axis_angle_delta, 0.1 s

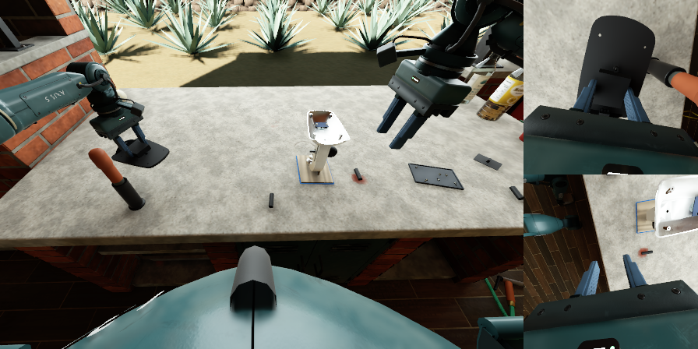R 433 -272 286, 0 11 -99, 100 4 0, 43. L 597 369 135, 0 -6 -100, -90 44 -2, 47. Base. Camera 109 -2 523, 68 -2 -73, -3 -100 0

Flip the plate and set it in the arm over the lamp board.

right position: 0.3 3.5 -0.3; rotation: 1.00 0.01 -0.03 12.9; gripper: 7.8
left position: -0.3 -1.1 3.1; rotation: -0.95 0.02 0.30 8.5; gripper: 3.8
